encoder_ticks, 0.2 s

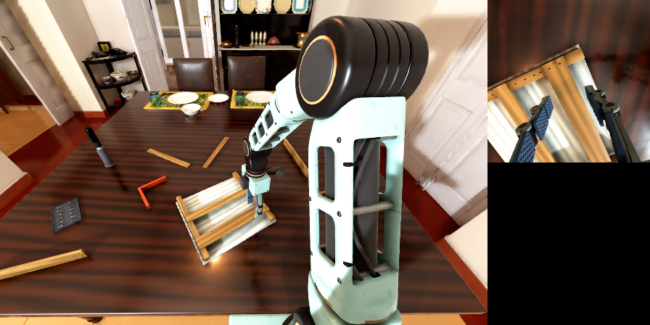R joints -4 26 10 118 -8 37 -93, 441 92 92, 0 -1 -100, -92 -38 1, 60. Torso joints 306. Base. Camera 4 135 690, 76 -1 -66, -1 -100 0
1997,2340,2160,3388,1962,2473,989,60,306,0,0,2048

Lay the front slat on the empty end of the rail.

1992,2342,2098,3372,2010,2486,1070,60,304,0,0,2048
